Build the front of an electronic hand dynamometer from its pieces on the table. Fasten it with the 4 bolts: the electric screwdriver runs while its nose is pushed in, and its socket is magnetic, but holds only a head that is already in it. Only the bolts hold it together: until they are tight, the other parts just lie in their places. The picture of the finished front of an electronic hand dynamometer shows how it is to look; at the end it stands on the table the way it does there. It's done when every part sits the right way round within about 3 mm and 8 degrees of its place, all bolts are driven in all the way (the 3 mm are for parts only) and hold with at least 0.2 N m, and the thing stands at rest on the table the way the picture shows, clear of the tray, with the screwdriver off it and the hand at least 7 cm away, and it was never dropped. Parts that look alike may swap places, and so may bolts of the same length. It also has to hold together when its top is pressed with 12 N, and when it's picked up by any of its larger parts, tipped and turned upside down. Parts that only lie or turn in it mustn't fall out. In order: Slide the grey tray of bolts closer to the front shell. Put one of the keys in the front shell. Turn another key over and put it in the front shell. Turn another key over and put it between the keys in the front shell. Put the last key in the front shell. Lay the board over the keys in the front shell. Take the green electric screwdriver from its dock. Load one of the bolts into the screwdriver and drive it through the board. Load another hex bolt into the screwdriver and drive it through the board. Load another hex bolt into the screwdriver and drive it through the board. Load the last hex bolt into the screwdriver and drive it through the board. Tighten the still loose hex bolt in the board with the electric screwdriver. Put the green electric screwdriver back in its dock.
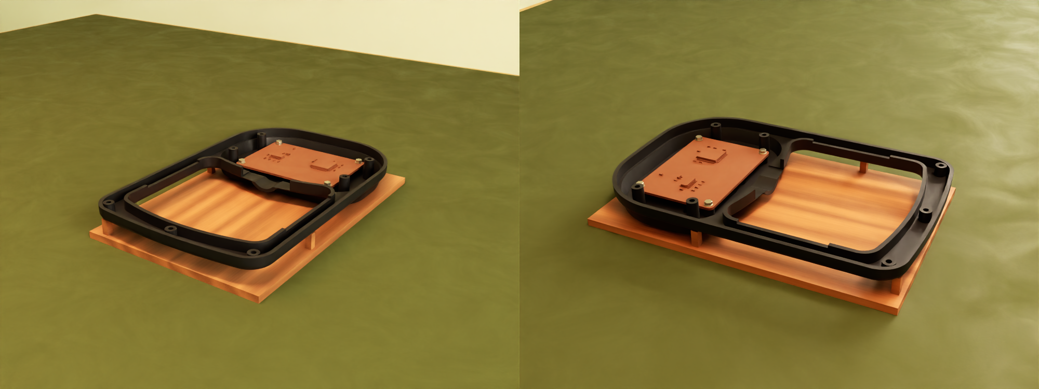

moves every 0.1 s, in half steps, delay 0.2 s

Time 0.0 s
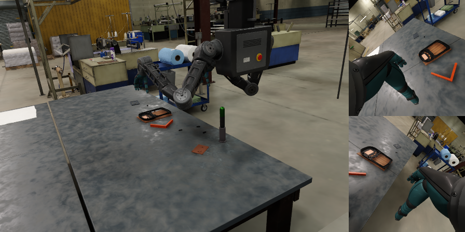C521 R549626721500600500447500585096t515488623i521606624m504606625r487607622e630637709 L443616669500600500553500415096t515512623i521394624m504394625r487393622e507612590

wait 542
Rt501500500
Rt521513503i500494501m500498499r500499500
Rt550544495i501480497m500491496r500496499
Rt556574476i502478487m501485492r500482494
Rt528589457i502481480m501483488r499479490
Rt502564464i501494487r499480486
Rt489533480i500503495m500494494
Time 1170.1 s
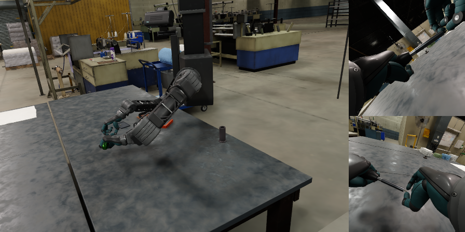C521 R391671613487591461402481488002t517535607i518560608m506543574r490540566e479652702 L387676576432572485573569496000t535436603i520462568m505463567r491466561e465618504

hold
Lm500490492
Li501491489
Lm499490492
hold
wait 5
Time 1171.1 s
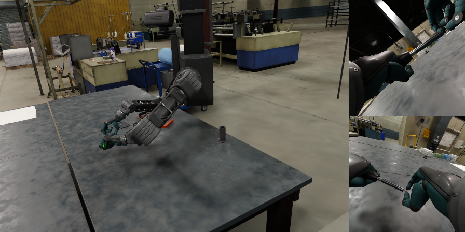C521 R391671613487591461402481488002t517535607i518560608m506543574r490540566e479652702 L387676576432572485573569496000t535436603i520462568m505463567r491466561e465618504

L500498496
L501498488
L501496482i500491489
L501496480
L503494474
L506494466
L508494462e517480477
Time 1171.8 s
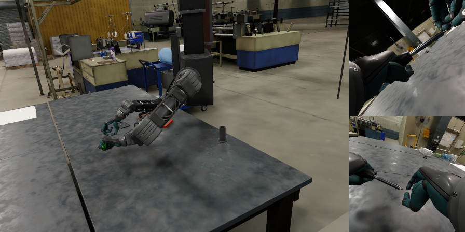C521 R391671613487591461402481488002t517535607i518560608m506543574r490540566e479652702 L387676572432572485573569496000t535436603i520462568m505463567r491466561e466617502

L506494468
L503494480i501491489
hold
hold
hold
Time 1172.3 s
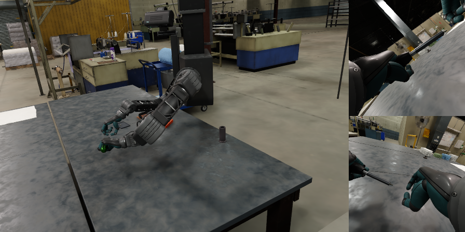C521 R391671613487591461402481488002t517535607i518560608m506543574r490540566e479652702 L388674565432572485573569496000t535436603i520462568m505463567r491466561e470613497

hold
Lr500492494
Li502491490
hold
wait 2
Li501491489 B500500499
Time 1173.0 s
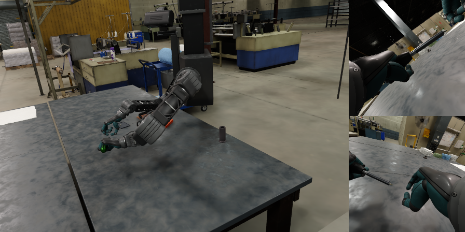C521 R391671613487591461402481488002t517535607i518560608m506543574r490540566e479652702 L388674565432572485573569496000t535436603i520462568m505463567r491466562e470613497

B500500497
Lr499493493 B500500495
B500500494
B500500493
B500500492
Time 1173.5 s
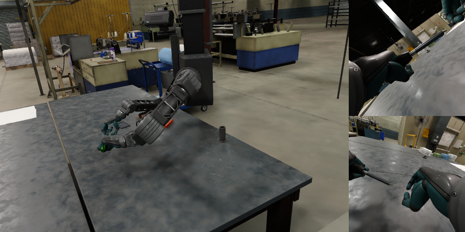C521 R391671614487591462402481489002t517535607i518560608m506543574r490540566e479652703 L388674566432572486573569495000t535436603i520462568m505463567r491466561e469613497

B500500491
B500500489
B500500488
B500500487
B500500486
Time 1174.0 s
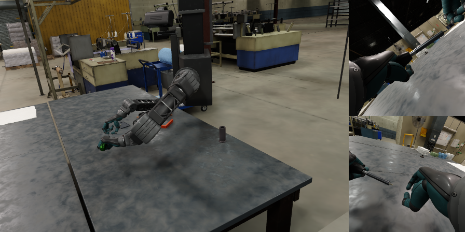C521 R390671619486591462402481492002t517535607i518560608m506543574r490540566e482652704 L386674571431572488572569493000t535436603i520462568m505463567r491466561e466613499

B501500485
Lm501491491 B501500485
B500500484
B500500483
B500500482
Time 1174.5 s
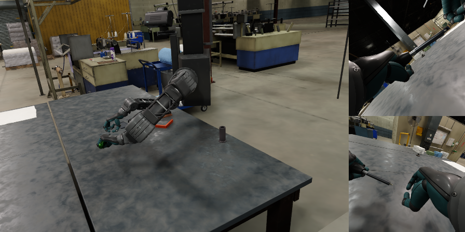C521 R390671626484591463402481497002t517535607i518560608m506543574r490540566e486652706 L383674578431571492572569489000t535436603i520462568m506463567r491466561e459613502

B500500482
L498498500m499490492 B500500482
Li500491489 B500500482
B500500482
B500500482
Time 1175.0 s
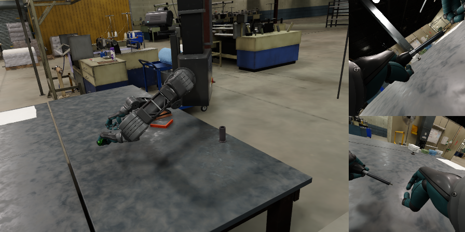C521 R391671635481591464402481504002t517535607i518560608m506543574r490540566e492652709 L381674588430572496571569484000t535436603i520462568m506463567r491466561e452613507

Li501491489 B500500481
B500500481
B500500482
B500501483
B500501483
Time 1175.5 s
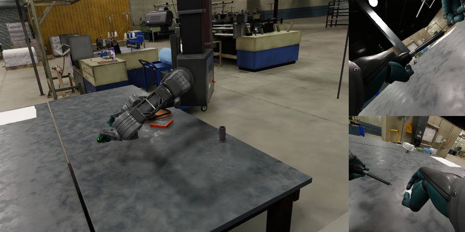C521 R392671644479591465402481510002t517535607i518560608m506543574r490540566e498652711 L379674598430572501570569480000t535436603i520462568m505463567r491466561e444613512

B501500484
B501500484
B500500485
B500500486
B500500487
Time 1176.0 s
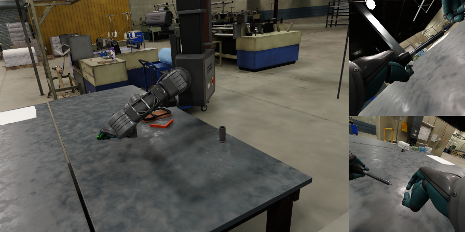C521 R393671651477591467403481516002t517535607i518560608m506543574r490540566e503652712 L377674606430571505569569476000t535436603i520462568m505463567r491466561e438613517

B500500488
Li502491489 B500500489
B500500491
B500500492
B500500493
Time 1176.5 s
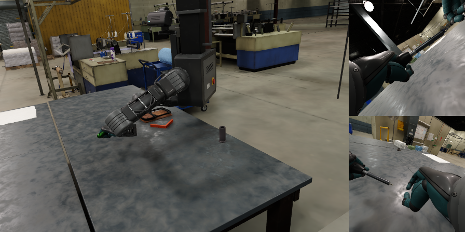C521 R395671658475591468404481521002t517535607i518560608m506543574r490540566e508652713 L377674613431572508567569472000t535436603i520462568m505463567r491466561e433613522

B500500494
Li501491489 B500500496
B500500497
hold
Lm501491491
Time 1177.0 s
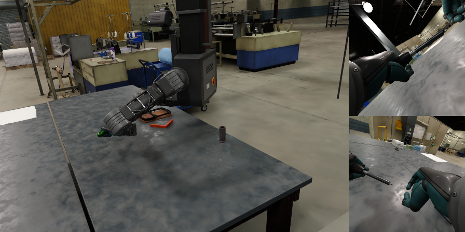C521 R396671661475591468404481523002t517535607i518560608m506543574r490540566e510652714 L377674616431572510567569471000t535436603i520462568m505463567r491466561e431613524

B500500499
B500500497
B500500496
B500500494
Lm499490492 B500500493
B500500492
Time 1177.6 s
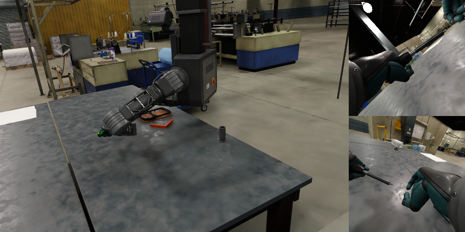C521 R396671662474591468405481523002t517535607i518560608m506543574r490540566e511652714 L377674618431572510567569470000t535436603i520462568m506463567r491466561e430613525

B500500491
B500500490
B500500488
B500500487
B500500486
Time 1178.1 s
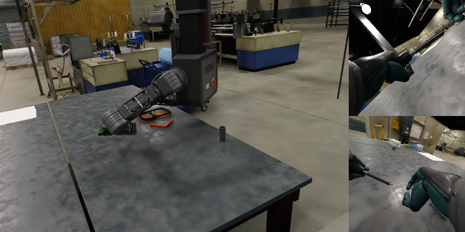C521 R398671666474591469405481526002t517535607i518560608m506543574r490540566e514652714 L377674622431572512566569468000t535436603i520462568m505463567r491466561e427613528

B500500486
B500501485
B500501484
Li500491489 B500500483
B500500483
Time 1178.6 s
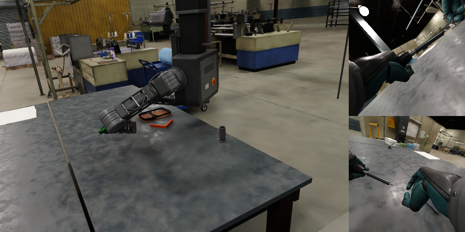C521 R400671672472591471407481531002t517535607i518560608m506543574r490540566e518652715 L377674630432572516564569465000t535436603i520462568m505463567r491466561e422613533

B500500482
Li501491489 B500500482
B500500482
B500500482
B500500481
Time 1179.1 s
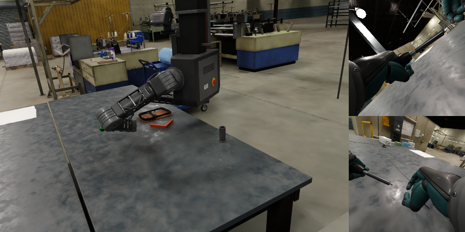C521 R404671680470591472409481537002t517535607i518560608m506543574r490540566e524652715 L378674639433572520562569461000t535436603i520462568m505463567r491466561e417613540

B500500481
B501500482
B501500482
B500501482
B499501483
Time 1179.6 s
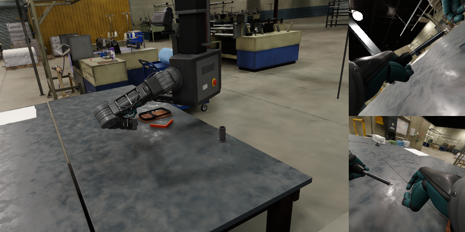C521 R408671688468591474412481543002t517535607i518560608m506543574r490540566e531652715 L380675649435572525559569457000t535436603i520462568m505463567r491466561e411613547

Lm501490492 B500500484
Li502491489 B501499484
B500500485
B499500486
B500500487
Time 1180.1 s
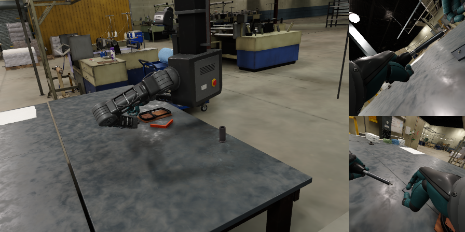C521 R412671695467591477414481548002t517535607i518560608m506543574r490540566e536652715 L381675658436572529556569453000t535436603i520462568m506463567r491466561e407613555

Li501491489m499491491 B501500488
B500501489
B500500490
B500500491
B500500493
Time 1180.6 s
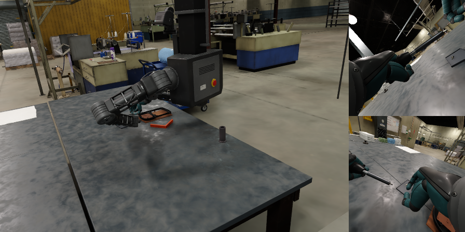C521 R415671701466591478417481552002t517535607i518560608m506543574r490540566e541652714 L383674665438571532554569451000t535436603i520462568m505463567r491466561e404613560

Lm500490492 B500500494
B500500495
hold
B500500498
B500500496
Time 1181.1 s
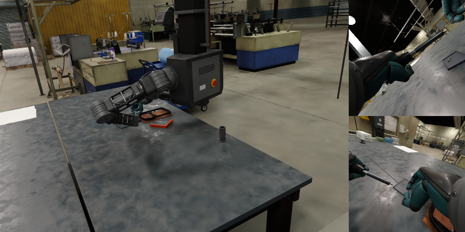C521 R418671703465591479418481554002t517535607i518560608m506543574r490540566e543652714 L384674668438571533552569450000t535436603i520462568m505463567r491466561e403613563

B500500486
B500500475
B500500471
B500500480
hold
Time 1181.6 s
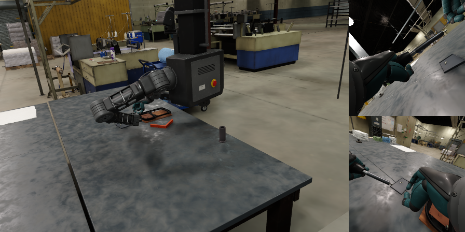C521 R421671707464591480420481558002t517535607i518560608m506543574r490540566e547652713 L386674674440572536550569447000t535436603i520462568m505463567r491466561e400613568

Li500491489
hold
hold
hold
hold
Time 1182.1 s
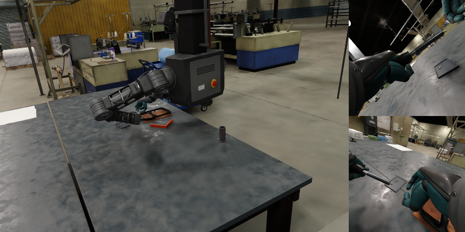C521 R424671711464591482422481560002t517535607i518560608m506543574r490540566e550652712 L388674678441572538549569446000t535436603i520462568m505463567r491466561e399613572

Li501491489
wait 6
Li502491489
hold
hold
hold
hold
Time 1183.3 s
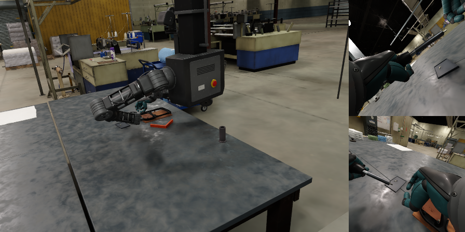C521 R424671711464591482422481560002t517535607i518560608m506543574r490540566e550652712 L388674679441572538549569446000t535436603i520462568m505463567r491466561e399613572

hold
hold
hold
hold
Li501491489
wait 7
Li500491490
hold
hold
R502500506500498500500 L502496508498502502500
R505502518502494498500 L505490520492504508500
R508504534502490496500 L508486538487504515500i501491489
R510504549502488494500 L513482555483506521500
R511506555502486494500 L515480565479508525500
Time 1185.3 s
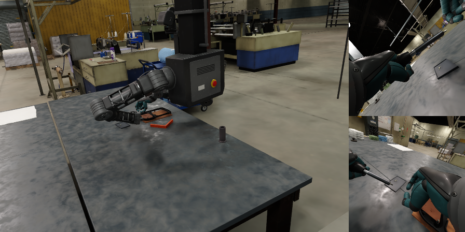C521 R425671712465592481421482559002t517535607i518560608m506543574r490540566e551651713 L389674680440571537546568444000t535436603i520462568m505463567r491466561e399613574

R513506557504484494500 L517478569477510527500e499500568
R515506557504482494500 L517476571477510527500
R515504559502482494500 L517478569477510527500
R515506559502482494500 L517478567477510527500i502491489
R515506557502484494500 L517478565477510527500e505490564
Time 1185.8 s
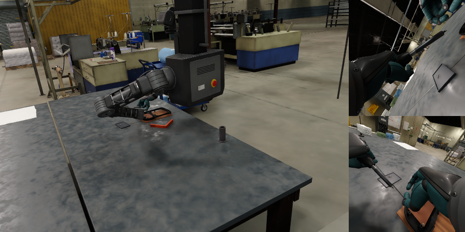C521 R428673726472594480413484547002t517535607i518560608m506543574r490540566e553644723 L392669696427561530526565429000t535436603i520462568m505463567r491466561e398614590

R515506557504484494500 L519478565477510527500
R513504557504482494500 L517476567477510527500
R515504557504482494500 L517478569477510527500
R515506559502484494500 L517478569477510527500e515482565
R513506559502484494500 L517478569477510527500
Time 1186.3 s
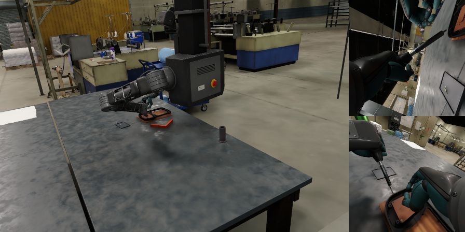C521 R433675741481596479406488532002t517535607i518560608m506543574r490540566e554637730 L396663714415547525504552415000t535436603i520462568m506463567r491466561e401613606

R513506557504484494500 L515476569477510527500
R513506555504482494500 L515478567477510525500
R515508555502482494500 L515478567477512525500i501491490e523476555
R515508557502484492500 L515480567477512527500
R515506557504484492500 L513478567477510527500
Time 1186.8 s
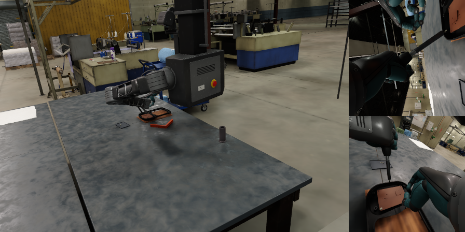C521 R437676756489597480402493517002t517535607i518560608m506543574r490540566e551632734 L400656732407529524485531406000t535436603i520462568m506463567r491466561e406609623

R515506557504484494500 L513482561477510525500
R515506555504484494500 L513482557479510525500e528478545
R512506547504486494500 L512494549481510521500
R506502532502490496500 L510504543485506515500i500491489
R503502518502494498500 L505516526492504508500
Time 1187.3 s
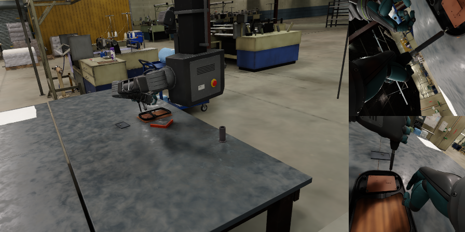C521 R442679770498598481400498502002t517535607i518560608m506543574r490540566e543626736 L403651748405510529472506404000t535436603i520462568m506463567r491466561e413604636

L504528510
L498528500
L500514500
hold
Li501491489
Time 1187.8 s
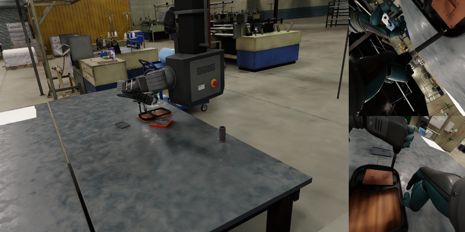C521 R443679775501598483400500497002t517535607i518560608m506543574r490540566e539623736 L405655754405504531468497405000t535436603i520462568m505463567r491466561e419606641

hold
hold
hold
hold
hold
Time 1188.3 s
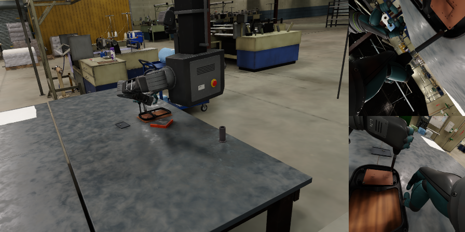C521 R443679775501598483400500497002t517535607i518560608m506543574r490540566e539623736 L405656754405505532468497405000t535436603i520462568m505463567r491466561e419606641

hold
Li502491489
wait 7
Li501491489
hold
hold
hold
hold
hold
hold
Lr499493493
Li500491490
hold
hold
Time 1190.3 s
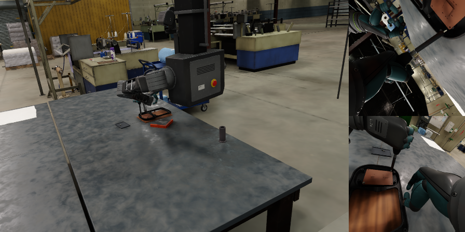C521 R443679775501598483400500497002t517535607i518560608m506543574r490540566e539623736 L405656754405505532468497405000t535436603i520462568m506463567r491466561e419606641

hold
hold
hold
Li501491489
hold
Lm499490492
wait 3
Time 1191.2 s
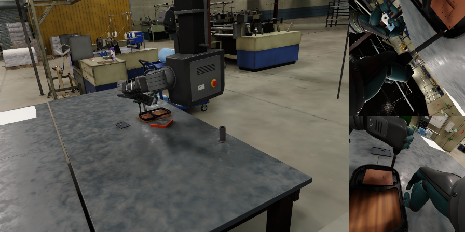C521 R443679775501598483400500497002t517535607i518560608m506543574r490540566e539623736 L405656754405505532468497405000t535436603i520462568m505463567r490466561e419606641

hold
Li502491489m500490492
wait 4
Lm500490492
hold
Lr500492494
hold
Li501491490
hold
hold
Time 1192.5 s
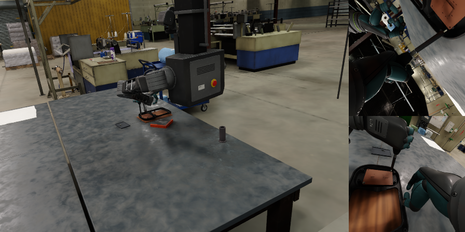C521 R443679775501598483400500497002t517535607i518560608m506543574r490540566e539623736 L405656754405505532468497405000t535436603i520462568m505463567r491466561e419606641

hold
Lr499493493
hold
hold
Lm500491492
hold
Li500491489
hold
hold
Li501491489
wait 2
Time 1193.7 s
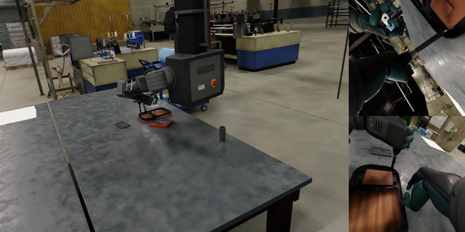C521 R443679775501598483400500497002t517535607i518560608m506543574r490540566e539623736 L405656754405505532468497405000t535436603i520462568m505463567r491466561e419606641

hold
Lm500491491
hold
hold
hold
hold
hold
Lm500490492
hold
Li502491489
hold
hold
hold
hold
hold
Li501491489
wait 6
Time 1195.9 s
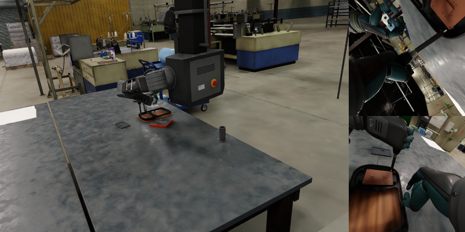C521 R443679775501598483400500497002t517535607i518560608m506543574r490540566e539623736 L405656754405505532468497405000t535436603i520462567m506463567r491466561e419606641

hold
hold
hold
Li500491489
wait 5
Li501491489
hold
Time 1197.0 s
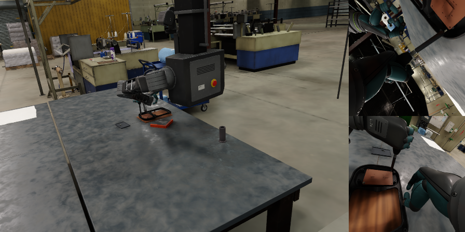C521 R443679775501598483400500497002t517535607i518560608m506543574r490540566e539623736 L405656754405505532468497405000t535436603i520462568m506463567r491466561e419606641

Lr500493493
hold
hold
hold
hold
Li502491489
Lr499493493
hold
Lm499490492
hold
hold
hold
Li501491490
Lm500490492
hold
hold
hold
hold
hold
Li500491489
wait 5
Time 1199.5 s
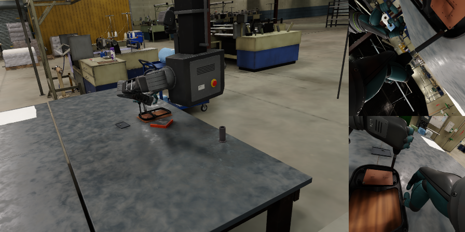C521 R443679775501598483400500497002t517535607i518560608m506543574r490540566e539623736 L405656754405505532468497405000t535436603i520462568m505463567r491466561e419606641

hold
Li501491489
hold
Lm500490492
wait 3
Li502491490
hold
Lr499492494
hold
hold
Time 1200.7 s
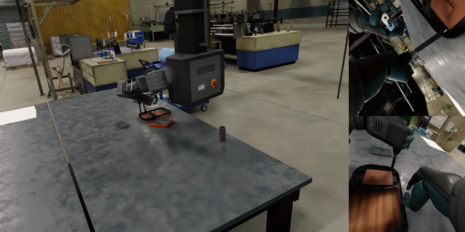C521 R443679775501598483400500497002t517535607i518560608m506543574r490540566e539623736 L405656754405505532468497405000t535436603i520462568m505463567r491466561e419606641

hold
Li501491489
hold
L500500500
L500504500
L500506502r500493493
L500506502
L500504502
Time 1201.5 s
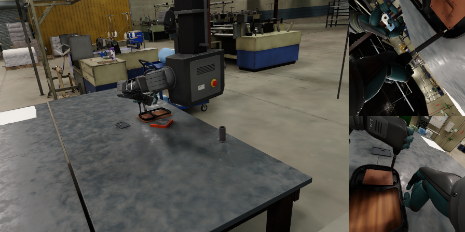C521 R443679775501598483400500497002t517535607i518560608m506543574r490540566e539623736 L405656754405505532468497405000t535436603i520462568m505463567r490466561e419606641

L500504500
L500504500
hold
L500500502
L500500500i500491489r499493493
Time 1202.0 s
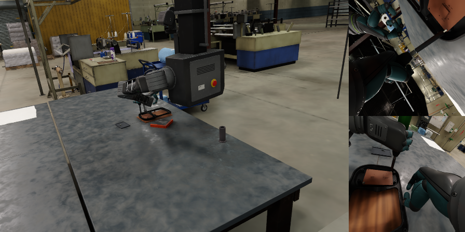C521 R443679775501598483400500497002t517535607i518560608m506543574r490540566e539623736 L405658754405505532468497405000t535436603i520462568m505463567r491466561e420607641

hold
hold
Li501491489
L500498500
L502498500
hold
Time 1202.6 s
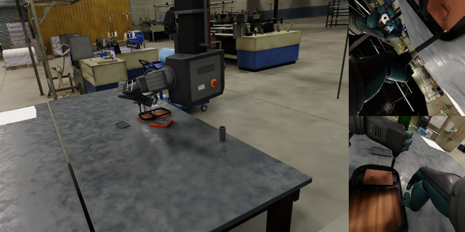C521 R443679775501598483400500497002t517535607i518560608m506543574r490540566e539623736 L405658754405505532468497405000t535436603i520462568m505463567r491466561e420608641

L500500502
hold
L500500502
L500500502
L498500502
